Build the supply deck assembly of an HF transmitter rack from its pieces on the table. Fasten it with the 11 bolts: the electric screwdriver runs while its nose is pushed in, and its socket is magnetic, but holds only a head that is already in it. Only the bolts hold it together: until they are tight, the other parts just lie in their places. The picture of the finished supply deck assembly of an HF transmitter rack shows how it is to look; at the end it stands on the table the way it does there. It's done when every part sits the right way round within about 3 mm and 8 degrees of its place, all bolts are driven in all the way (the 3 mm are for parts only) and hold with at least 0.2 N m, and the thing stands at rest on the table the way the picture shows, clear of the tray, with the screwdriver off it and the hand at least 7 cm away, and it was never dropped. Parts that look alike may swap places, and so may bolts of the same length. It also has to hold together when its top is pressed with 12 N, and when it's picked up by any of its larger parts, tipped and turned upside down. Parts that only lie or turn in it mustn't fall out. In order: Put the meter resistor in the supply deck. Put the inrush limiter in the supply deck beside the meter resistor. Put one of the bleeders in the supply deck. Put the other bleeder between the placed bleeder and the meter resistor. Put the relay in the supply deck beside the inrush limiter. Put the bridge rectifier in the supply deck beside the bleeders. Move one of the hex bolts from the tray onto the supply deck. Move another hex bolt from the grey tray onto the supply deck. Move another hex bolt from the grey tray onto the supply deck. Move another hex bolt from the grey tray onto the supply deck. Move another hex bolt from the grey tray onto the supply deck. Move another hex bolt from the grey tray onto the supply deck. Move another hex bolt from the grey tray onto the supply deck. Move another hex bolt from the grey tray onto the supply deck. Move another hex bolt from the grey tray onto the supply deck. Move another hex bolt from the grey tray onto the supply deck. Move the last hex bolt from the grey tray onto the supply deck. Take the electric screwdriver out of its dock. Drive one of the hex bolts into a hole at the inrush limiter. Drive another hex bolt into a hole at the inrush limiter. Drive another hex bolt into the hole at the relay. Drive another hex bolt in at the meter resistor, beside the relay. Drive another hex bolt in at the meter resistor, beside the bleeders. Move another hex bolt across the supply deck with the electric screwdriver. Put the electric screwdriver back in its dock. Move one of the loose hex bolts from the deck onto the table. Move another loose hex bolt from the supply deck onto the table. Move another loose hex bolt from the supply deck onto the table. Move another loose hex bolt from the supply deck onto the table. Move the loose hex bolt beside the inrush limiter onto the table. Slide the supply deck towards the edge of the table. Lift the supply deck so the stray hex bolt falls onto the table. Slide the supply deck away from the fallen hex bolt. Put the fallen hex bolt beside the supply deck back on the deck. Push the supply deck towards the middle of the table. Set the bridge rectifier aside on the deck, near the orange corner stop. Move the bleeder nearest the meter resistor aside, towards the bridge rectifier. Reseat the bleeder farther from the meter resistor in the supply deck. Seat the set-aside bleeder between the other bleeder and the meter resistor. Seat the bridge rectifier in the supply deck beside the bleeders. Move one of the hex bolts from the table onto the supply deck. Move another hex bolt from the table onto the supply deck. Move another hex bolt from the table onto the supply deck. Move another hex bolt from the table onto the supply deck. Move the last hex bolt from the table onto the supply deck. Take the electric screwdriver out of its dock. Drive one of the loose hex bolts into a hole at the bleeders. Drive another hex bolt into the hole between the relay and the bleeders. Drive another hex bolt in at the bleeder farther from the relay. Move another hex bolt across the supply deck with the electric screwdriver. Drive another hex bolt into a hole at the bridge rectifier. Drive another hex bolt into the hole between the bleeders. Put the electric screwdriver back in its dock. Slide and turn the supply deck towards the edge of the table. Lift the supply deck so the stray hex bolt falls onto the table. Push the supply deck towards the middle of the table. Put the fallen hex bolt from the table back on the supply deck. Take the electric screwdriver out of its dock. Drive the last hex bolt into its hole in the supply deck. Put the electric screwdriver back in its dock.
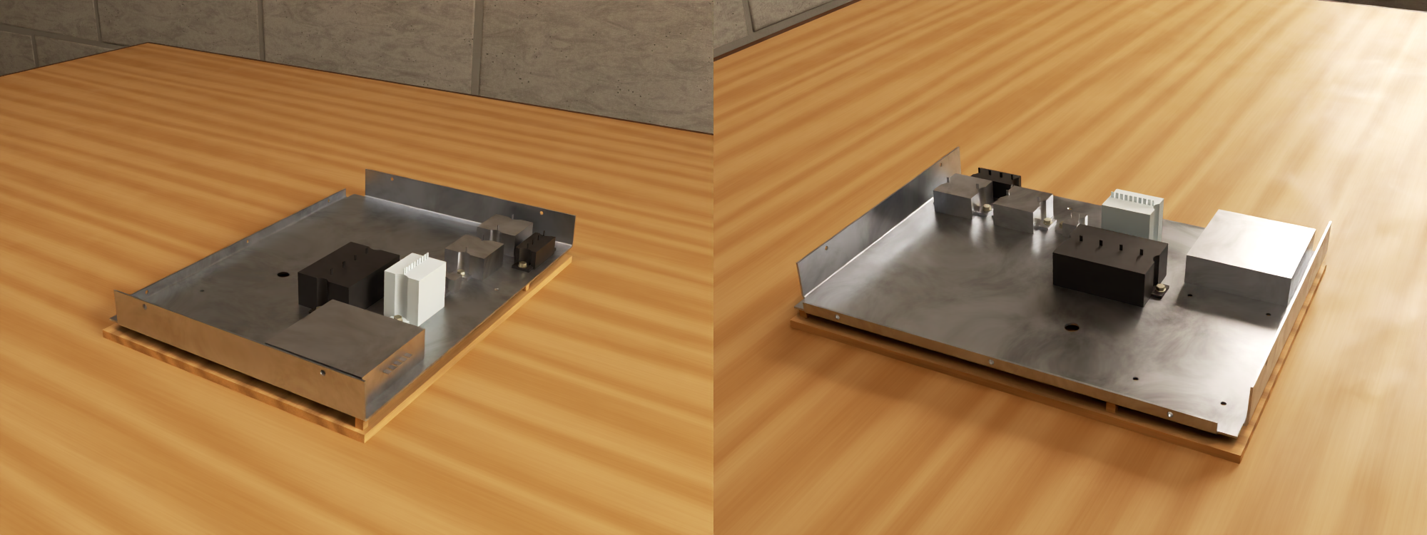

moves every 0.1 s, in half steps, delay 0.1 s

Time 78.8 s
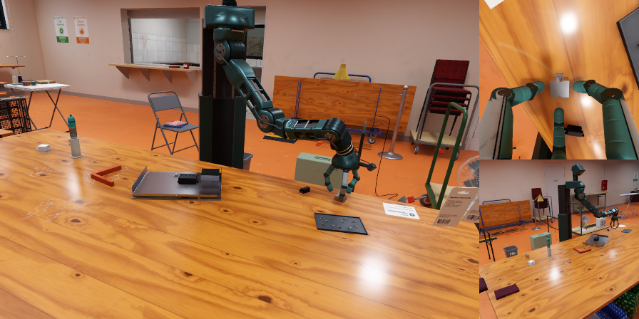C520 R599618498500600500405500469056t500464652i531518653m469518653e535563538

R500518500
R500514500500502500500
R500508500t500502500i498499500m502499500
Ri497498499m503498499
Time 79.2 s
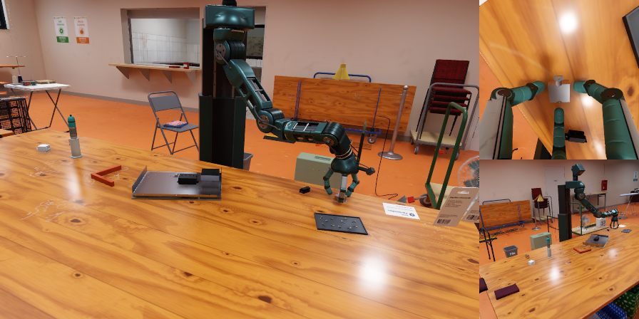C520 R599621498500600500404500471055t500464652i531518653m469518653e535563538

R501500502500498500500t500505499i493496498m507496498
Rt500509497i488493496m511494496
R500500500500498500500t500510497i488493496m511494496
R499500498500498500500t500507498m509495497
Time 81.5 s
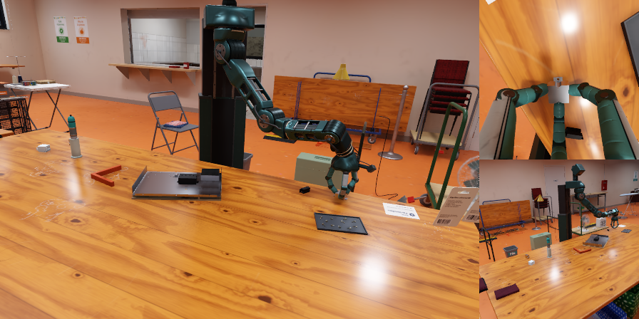C520 R599618498500600500406500466030t500472651i521512651m485508648e535563537

R481450505500506500500
R465456508500512500500i490493495
R448466509500520500500i490493496m502498499
R426482515501530502500i490493496
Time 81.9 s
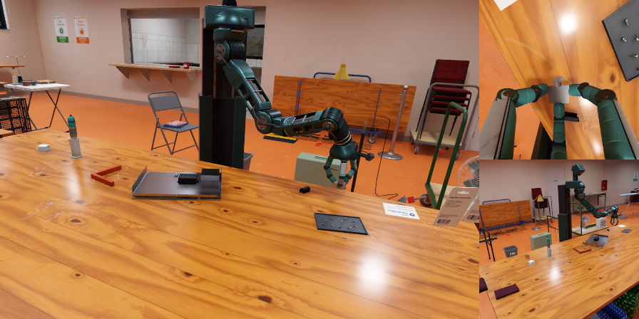C520 R595607499501600500404500471030t500472651i521512651m486508648e532565539

R412492516501536502500i490493496m502498499
R401500515501540502500i490493495m502498499
R392504514501542502500i490493495m502498499
R389504514501542502500i490493495m502498499
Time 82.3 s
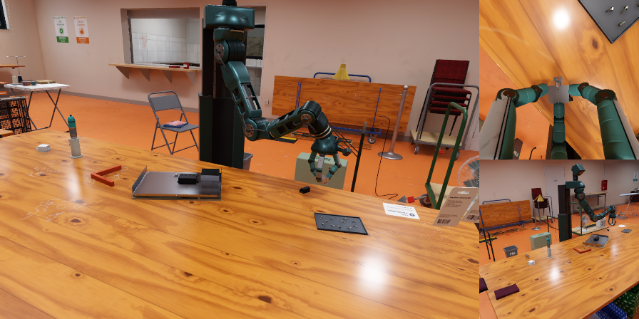C520 R578605502500600500400500495030t500472651i522512651m486508648e520575546

R391504513500542503500i490493495
R392500514500542503500i491493495
R392496517501540502500i491493495
R393494519500540500500i491493496m502498499
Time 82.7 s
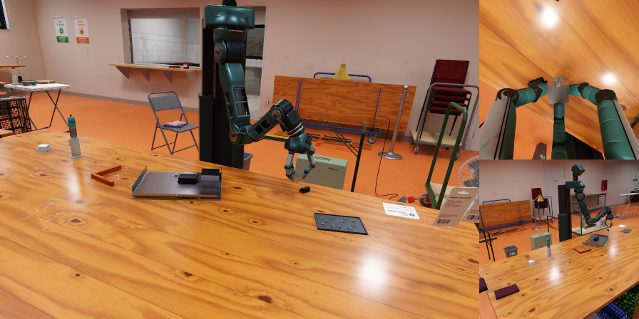C520 R555605505500600500403500526030t500472651i521512651m486508648e507583556

R395498517500542503500i491493496m502498499
R393500516500542503500i491492496m502498499
R394502513501542502500i491492496m502498499
R392500511501542502500i491492496m502498499
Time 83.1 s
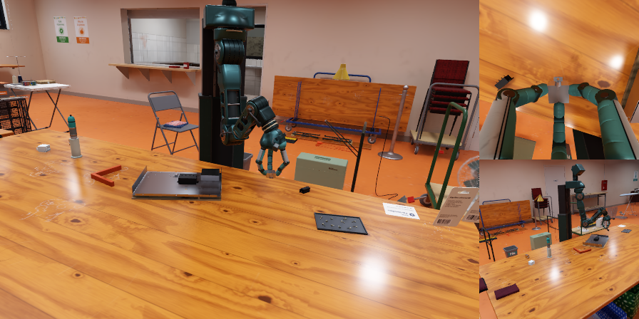C520 R532605509501600500415501553030t500472651i522512651m486508648e496587567

R392496511501540502500i491492495m502498498
R392496514500540503500i491492495m502498498
R391500515500542503500i491492496m502498499
R388502515500542503500i491492496m501498499
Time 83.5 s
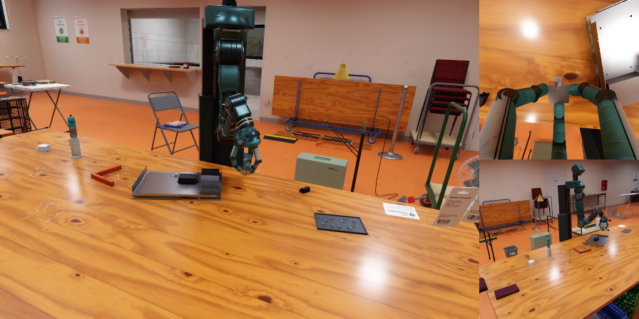C520 R510604512501600500435501576029t500472651i521512651m486508648e491588576

R388502515501542502500i491492496m501498499
R390502511501542502500i491492496m502498499
R391502510500540503500i491492495m502498499
R391502510501540504500i491492495m502498499
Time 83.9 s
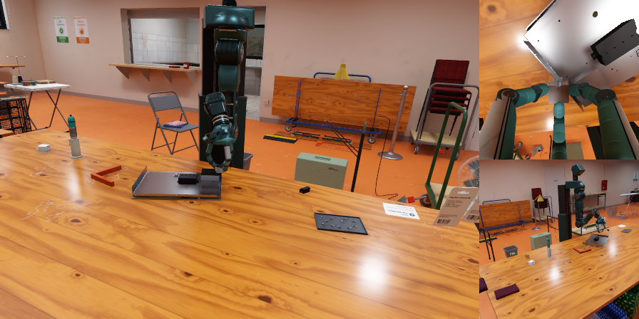C520 R487604516502600500462501592029t500472651i521512651m486508648e491588582

R391502513503542503500i491492495m501498499
R388500512501542502500i491492496m501498499
R384496511500540503500i491492496m501498499
R382498512500540503500i491492496m501498499
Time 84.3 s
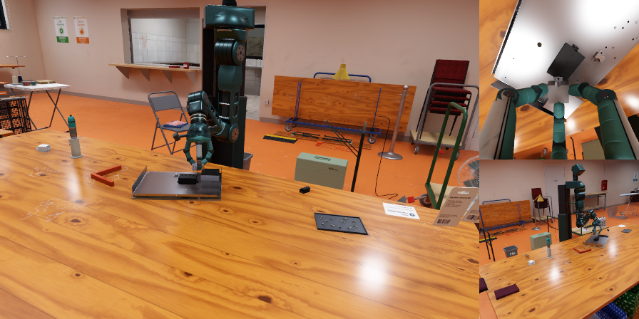C520 R464604518501600500491500600029t500472651i521512651m486508648e490588579

R385500515501542502500i491491495m501498499
R388502515501542502500i491491495m501498499
R392502514501540502500i491491495m501498499
R402502514500536503500i491491495m501498499
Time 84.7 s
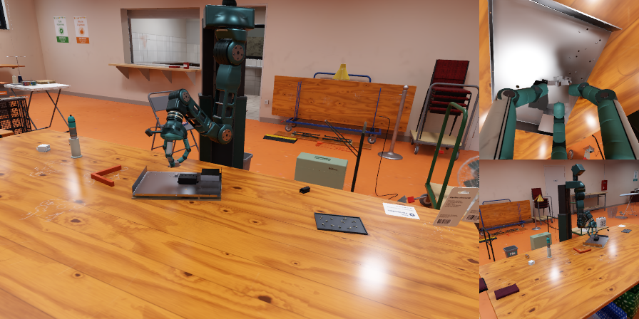C520 R441604522502600500521500598029t500472651i521512651m486508648e483587573

R417502512500532503500i491491496m501498500
R438502510503524503500i492491496m501498500
R458502506501514502500i492491496m501498499
R477500504500508503500i491491496m502498499
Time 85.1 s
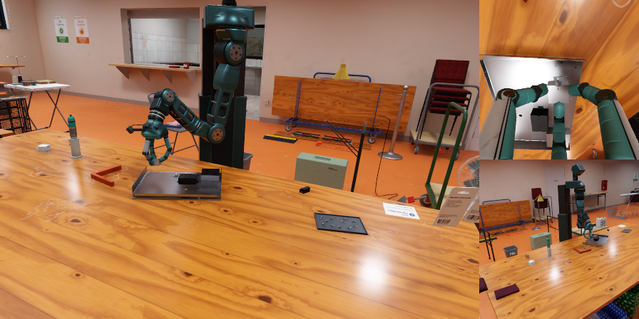C520 R424604525501600500543499590029t500472651i521512651m486508648e475586569

Ri491491496m501498499
Ri491491495m501498499
Ri491491495m501498499
Ri491491495m501498499
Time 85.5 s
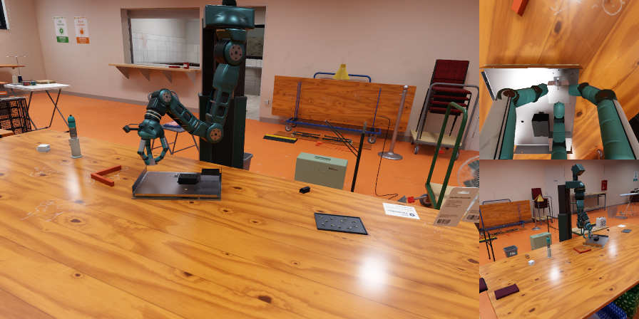C520 R421604525500600500546500589029t500472651i521512651m486508648e474586569

Ri492491495m501498499
Ri492491495m501498499
Ri492491495m501498499
Ri492491496m501498499
Ri492491496m501498500
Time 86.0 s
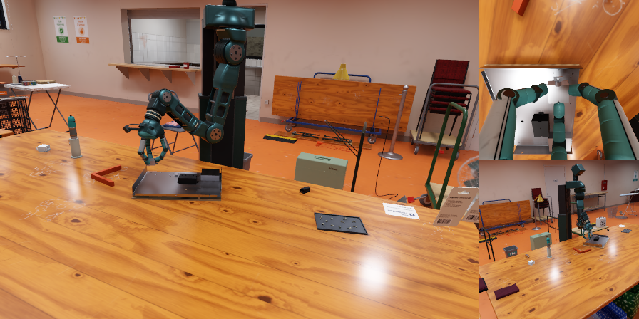C520 R421605525500600500546500589029t500472651i521512651m486508648e474586569

Ri492491496m501498500
Ri492491496m501498499
Ri492491496m501498499
R500504500t500509497i492490496m501498499
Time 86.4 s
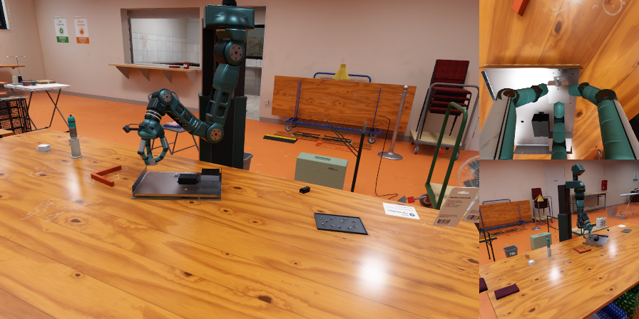C520 R421605525500600500546500589029t500472651i522512651m486508648e474586569

R501510502i492490496m501498499
R503520500i492490495m501498499
R503528500500502503500i492490495m501498499
R503534503i492490495m501498499
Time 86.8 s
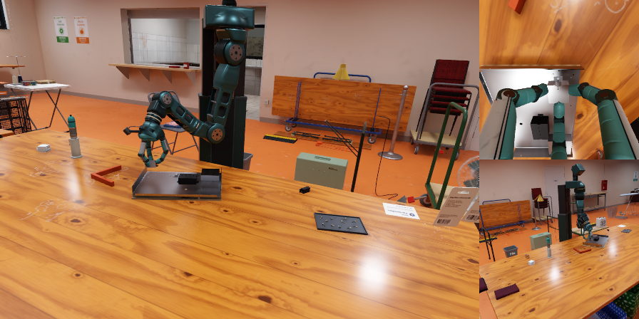C520 R421608525500600500546500589029t500472651i521512651m486508648e475586570

R504538505500502503500i492490496m501498500
R501532504500502503500i492490496m501498500
R501526502i492490496m501498499
R500516500i492490496m501498499
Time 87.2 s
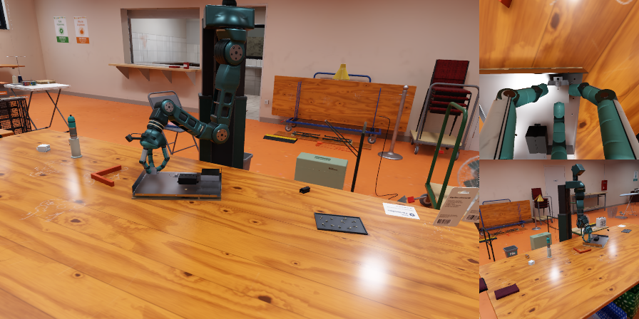C520 R421615526498600500547501588029t500472651i522512651m486508648e480587573

R500510500i492490495m501498499
Ri492490495m501498499
Ri492490495m501498499
Ri492490495m500498499
Ri492490495m500498499
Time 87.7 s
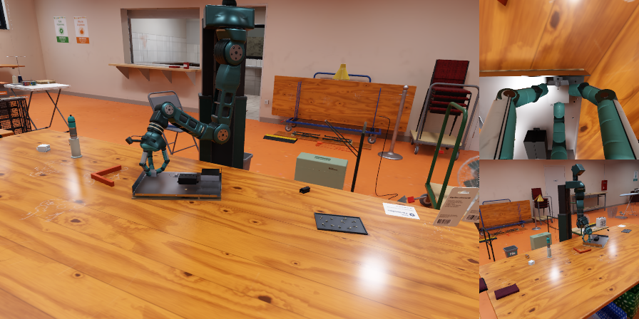C520 R421617526498600500547501588029t500472651i521512651m486508648e481587573

Ri492490496m500498500
Ri492490496m501498500
Rt500510497i492490496m501498500
Ri492490495m501498499
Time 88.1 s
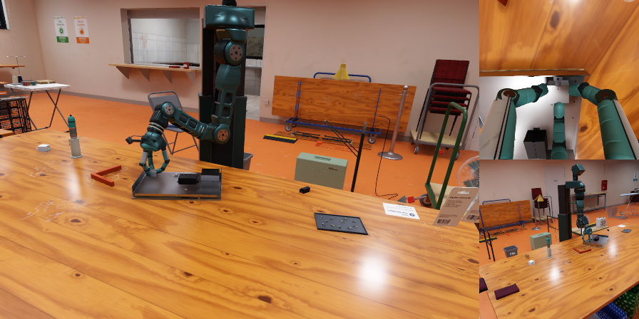C520 R421617526498600500547501588030t500472651i522512651m486508648e481587573

Ri492490495m501498499
R499500498i492490496m501498499
R497502500i492490495m500498499
R497506500i492490495m500498499
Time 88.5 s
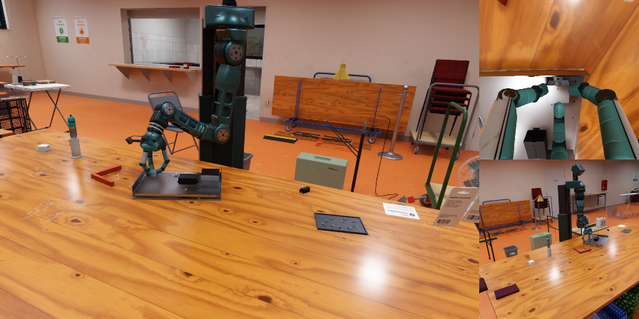C520 R421617526498600500547501588029t500473652i522512651m486508648e481587573

R499506498i492490495m500498499
R500508497i492490496m500498500
R502506499t500509497i492490496m500498500
R503504500i492490496m500498500
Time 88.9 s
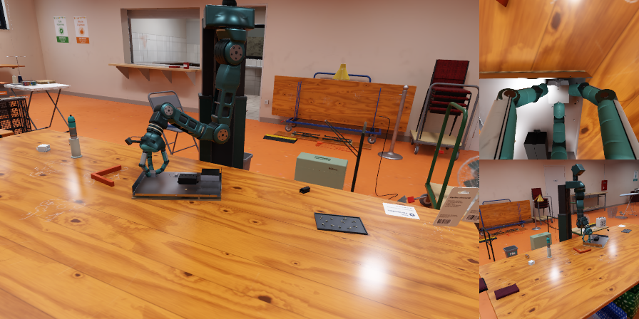C520 R421618525498600500547501588029t500473652i522512651m486508648e481587573

R503504503i492490495m501498499
R501504504i492490495m500498499
R497504505t500509497i489494496m504498499
R495504504
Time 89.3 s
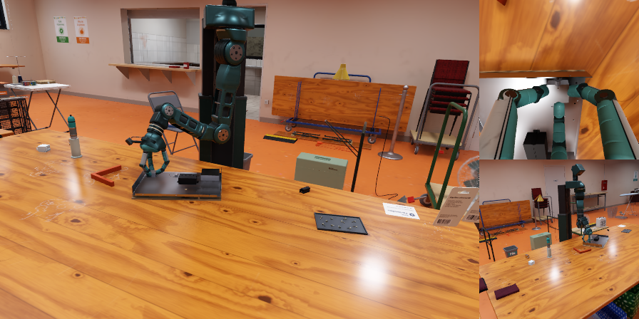C520 R421618526497600500547501588026t500475651i519511650m486508648e482587573

R493504501
R493506498
R495506497
R496504495
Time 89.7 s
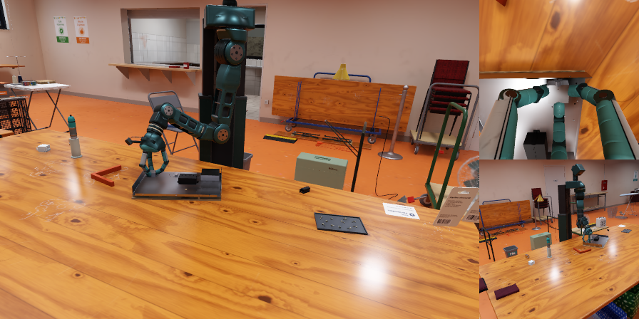C520 R421618526498600500547501588025t500476651i519511651m487508648e481587573

R499504496
R502504496t500507498
R502504499
R501504502i488493495
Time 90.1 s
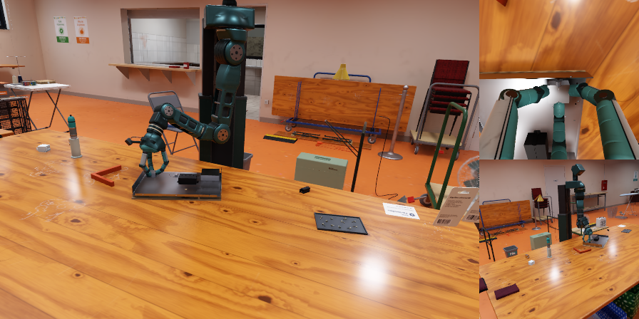C520 R421618525497600500547501588025t500476651i520512651m487508648e481587573

R501504504i488493494
hold
R500504503
R500504500
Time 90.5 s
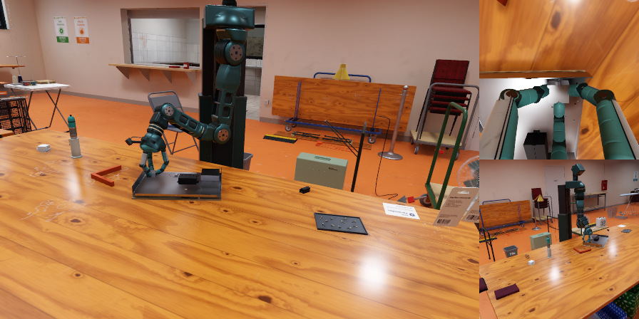C520 R421618525497600500547501588025t500476651i520511651m487507648e482587573

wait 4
Rm503499498
Rm504499498
Rm503499498
Rm503499499
Rm503500499
Rt500504499i493496497m502500500
Rt500501500i499499500m501500500
Rt500499500i501500500m499500500
Rt500499500i501501500m499501500
Rt500499500i502501500m498501500
Rt500499500m495503501
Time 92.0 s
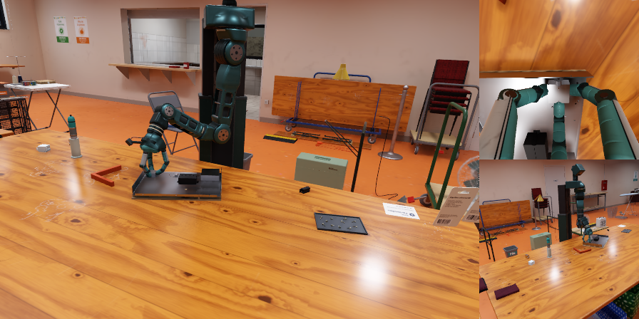C520 R421618525498600500547501588028t500474652i521512651m486508648e482587573

Rt500496500i504502500m493504501
Rt500495500i505503500m490506502
R500500500i505503501m491505503
Rt500497501m493504503
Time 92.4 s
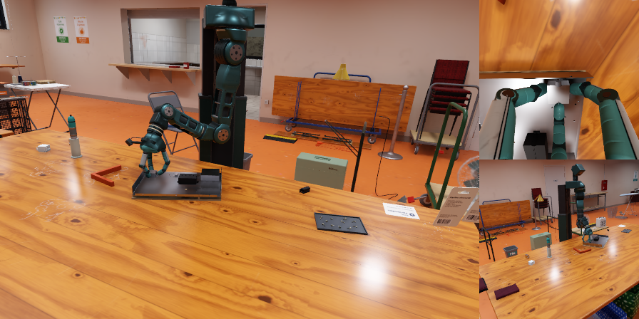C520 R421618525498600500547501588039t500470652i525515651m479512649e482587573

Rm495503502
hold
R502498499
R500494500
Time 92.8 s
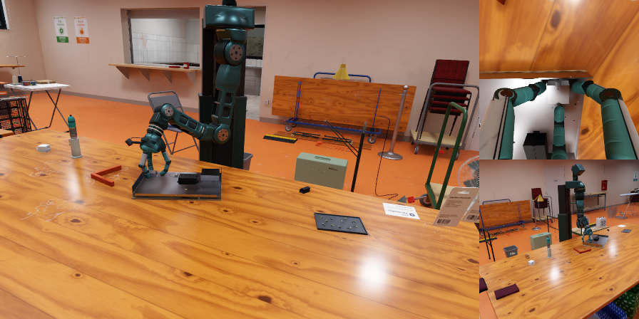C520 R421618525498600500547501588049t500467653i528516652m472516652e482587573

R500488500
R498478501
R500470500
R497462500
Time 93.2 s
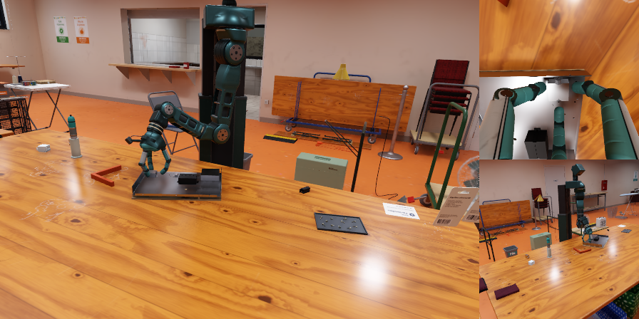C520 R421616526498600500547501588049t500467653i528516652m471517652e481587573

R499460498
R500468500
R500480500
hold
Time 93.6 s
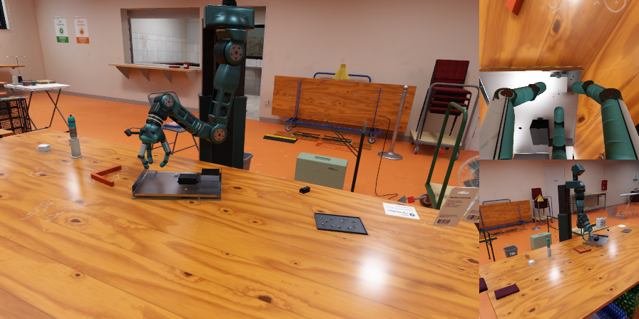C520 R421608525498600500547501588049t500467653i528516652m471517652e477586571

R500498500
hold
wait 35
R501496502501494502500
R503494500503484503500t500497500i503502500m497502500
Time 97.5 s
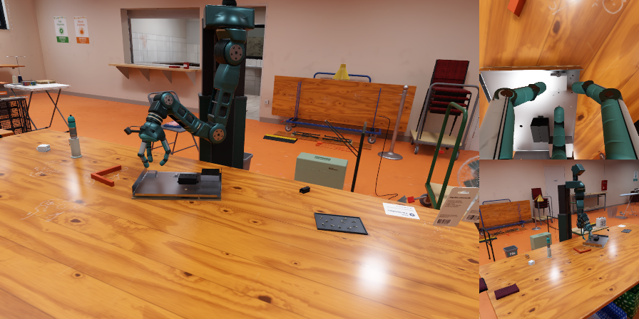C520 R421607525498600500547501588049t500467653i528516652m471517652e477586570

R504494502505472506500t500491500i508505500m492504500
R504492502506460511500t500490500i509505500m492505500
R505490503507448515500
R505490503507440518500
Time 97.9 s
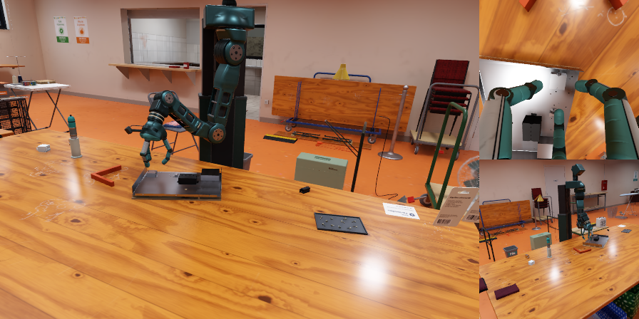C520 R422606526493600502530500596064t500459653i535520653m465520653e476586570

R504492505507436520500
R504494505508436525500
R507496505507438528500
R507496505507438530500
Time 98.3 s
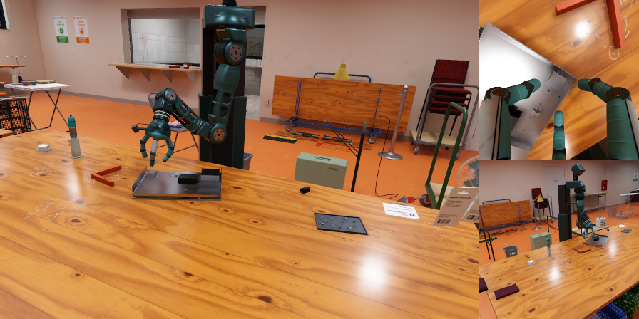C520 R422604527476597501485495599070t500456653i538522652m463521653e478587571

R505498506510440534500
R504500505511442535500
R504500505511442538500
R502498506512444539500
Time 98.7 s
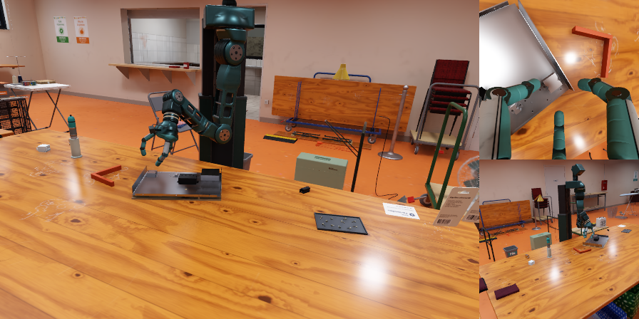C520 R423603528455589492447481582070t500456653i538522652m463522653e484588575

R502494506515446540500
R502492506518446540500
R501492504520446540500
R501492504522448539500
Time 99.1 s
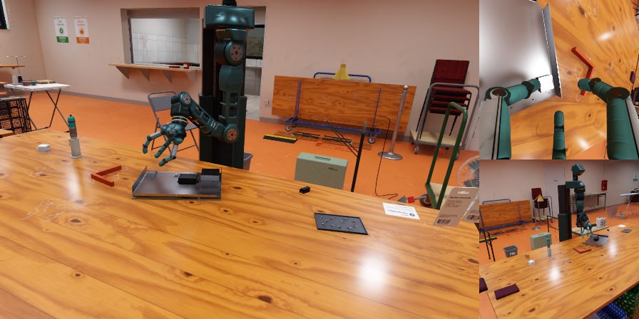C520 R423602529437575478428455553070t500456653i538522652m463522653e492588580

R501492504525448539500
R502492506526448538500
R501492504529448538500
R501494504532448536500
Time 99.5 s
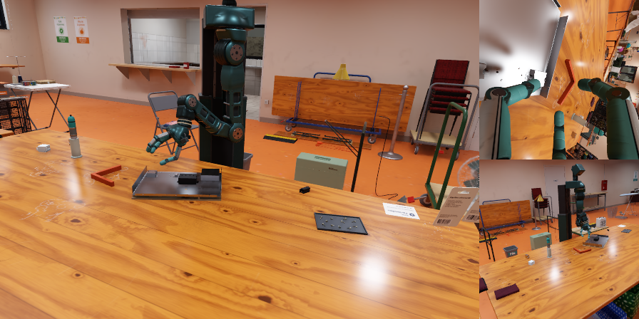C520 R423600529429561464432429515070t500456653i538522652m463522653e498588584

R501496504534448532500
R503496503536450530500
R503498503537450529500
R504500505540448526500
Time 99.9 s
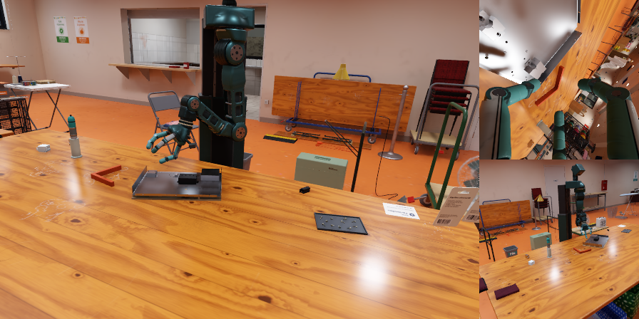C520 R423599530431554451453416473070t500456653i538522652m463522653e500587586

R502502506542450522500
R502504506544450521500
R502508506544448518500
R504510507544448515500
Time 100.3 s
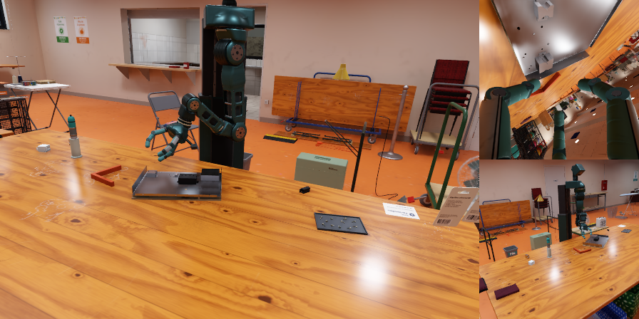C520 R424599531442559444484424437070t500456653i538522652m463522653e499587586

R504510507544448513500
R504508507546448511500
R502508509546448509500
R505508509544448505500
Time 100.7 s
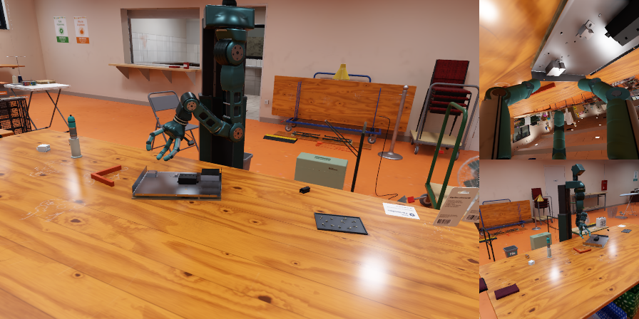C520 R425601533457572446519449416070t500456653i538522652m463522653e496588584

R505506509542446504500
R506504508543444501500
R506502508540442498500
R508502506537442498500
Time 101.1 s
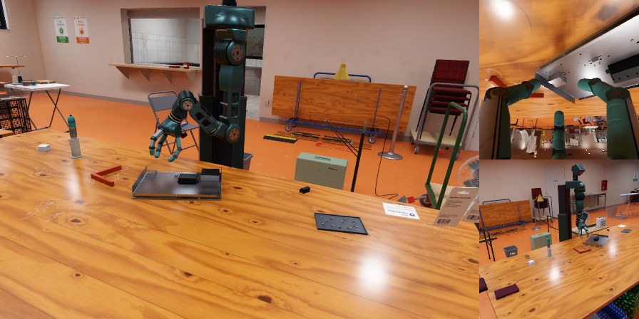C520 R426603535474587457554476419070t500456653i538522652m463522653e491588580

R508502506534440497500
R509502505532438497500
R511502507529436497500
R512502505527436498500
